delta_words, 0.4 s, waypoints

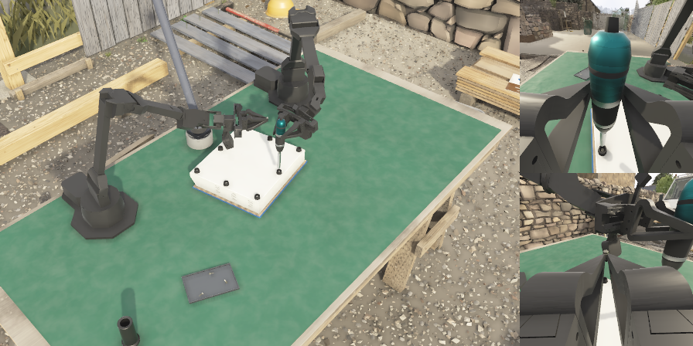R 3 1065 1426, 100 8 6, 6 -3 -100, 2. L 50 1043 1320, -66 19 -73, -74 -1 67, 31. Camera 1271, -1 67 74, 100 1 0

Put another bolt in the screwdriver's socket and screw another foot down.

R right 39 down 13 away 18 tipaway 1 cw 3 tipleft 1 close 2 L left 2 up 48 away 12 tipnear 1 cw 1 close 4
